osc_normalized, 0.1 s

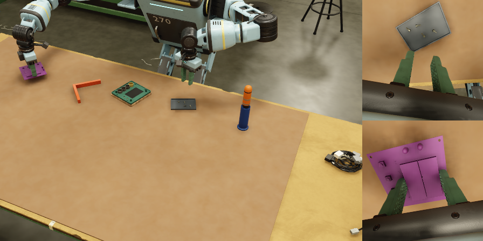R 558 -531 49, -7 -7 -100, 60 79 -9, 53. L 430 219 123, 0 -2 -100, -29 -96 2, 29. Base. Camera 1850 788 1161, -71 -30 -64, -40 92 2

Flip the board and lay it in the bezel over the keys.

[-0.013, 0.108, 0.072, 0.087, -0.001, 0.008, 0.26, 0.006, -0.022, 0.040, -0.070, -0.001, 0.039, 0.48, 0.000, 0.000, 0.000]
